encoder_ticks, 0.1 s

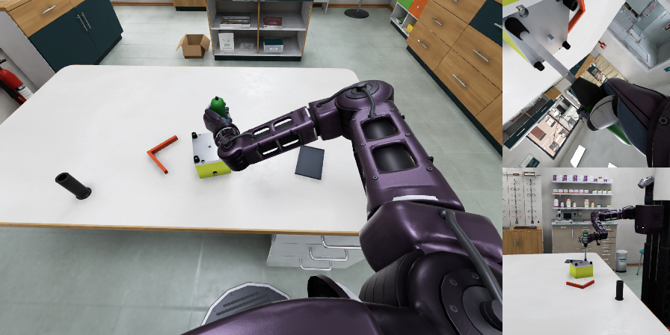R joints 85 33 -114 109 -12 -75 20, 607 -101 1003, 82 -56 -9, 55 83 -11, 0, tips 13 35 101, 18 38 104, 4 31 102, -10 38 102, -24 40 91. Torso joints 680. Base. Head -18 54. Camera 121 -25 1392, 56 -18 -81, -31 -95 0
3012,2424,751,3291,1916,1190,2278,0,13,35,101,18,38,104,4,31,102,-10,38,102,-24,40,91,680,0,0,2048,1842,2661

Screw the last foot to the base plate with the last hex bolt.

3007,2423,750,3287,1913,1191,2280,0,18,65,84,13,8,81,5,25,97,-10,39,102,-25,38,90,680,0,0,2048,1842,2662
